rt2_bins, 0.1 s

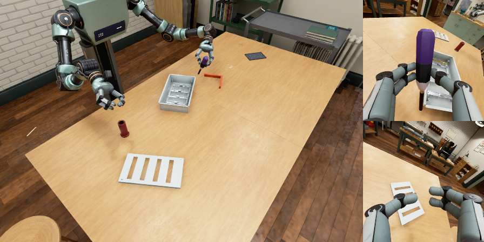R 701 -400 305, 92 -14 -36, 6 -87 49, 20, tips 0 -19 129, 12 18 131, -12 18 131. L 665 256 191, 39 -78 -48, -79 -55 25, 24, tips 0 21 145, 12 -20 146, -12 -21 146. Base. Camera 1311 -708 877, -45 52 -72, 76 65 -1

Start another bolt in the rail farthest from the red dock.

0 128 128 128 128 128 128 216 128 128 128 128 128 128 128 128 128 119 124 132 121 114 119 236 128 128 128 128 128 128 128 128 128 128 128 128
